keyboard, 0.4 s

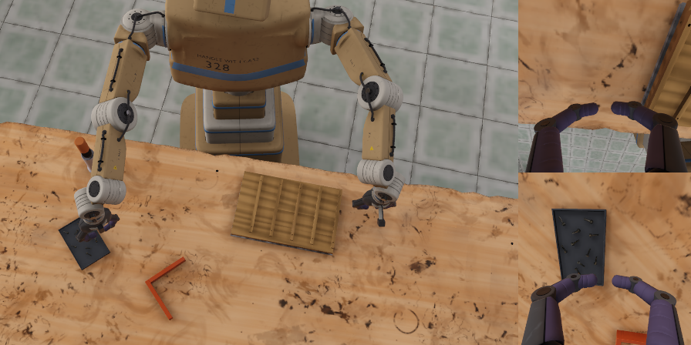R -429 1688 470, -10 99 -6, 82 12 56, 19, tips 0 -18 130, 0 18 131. L 374 1681 553, 0 100 7, -100 0 -2, 17, tips 0 17 130, 0 -16 130. Base. Camera 1742, 2 93 37, 100 -2 0

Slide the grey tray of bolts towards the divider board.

R> a4 f1 w1 L> a4 r2 w1 B 1 4 0.5
